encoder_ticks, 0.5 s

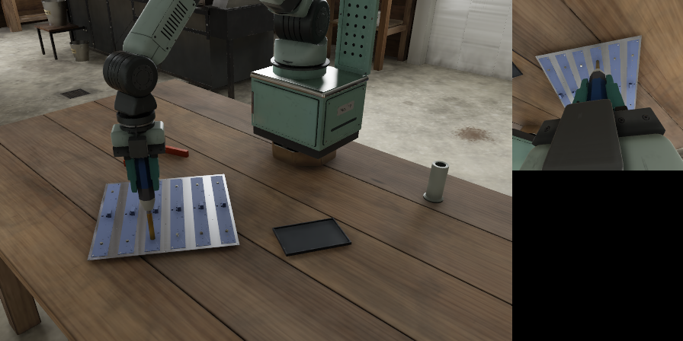R joints -10 53 -6 82 8 45 -52, 569 44 148, 1 2 -100, 81 -59 0, 31. Camera 975 748 609, -63 -61 -48, -70 72 0
1929,2649,1985,2980,2135,2559,1453,31

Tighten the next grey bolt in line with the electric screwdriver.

2005,2678,2034,2913,2167,2636,1391,0
